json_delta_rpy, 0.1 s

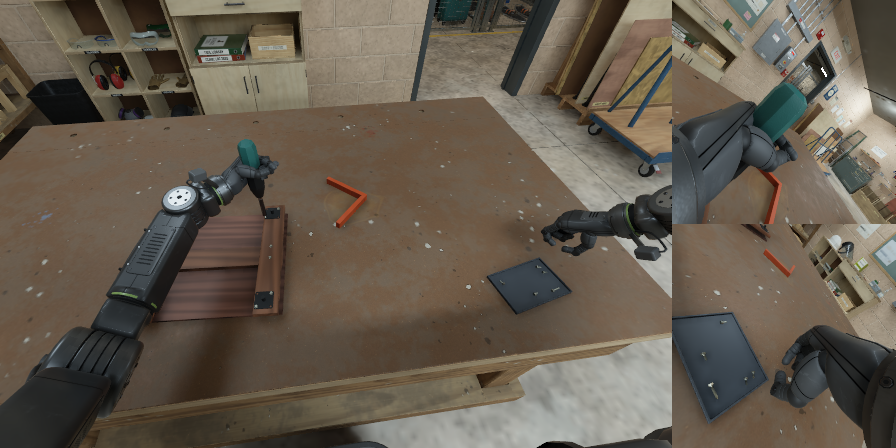R 458 -532 70, 0 0 -100, 77 64 0, 4, tips 14 27 91, 15 51 92, 5 36 62, -8 34 55, -18 32 50. L 662 51 195, 1 -100 0, -100 -1 -7, 0, tips 12 -39 96, 18 -21 93, 6 -34 63, -8 -32 63, -19 -31 61. Base. Camera 128 -12 598, 65 -8 -76, -12 -99 0

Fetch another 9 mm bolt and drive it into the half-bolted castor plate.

{"right": {"grip": 0.04}}
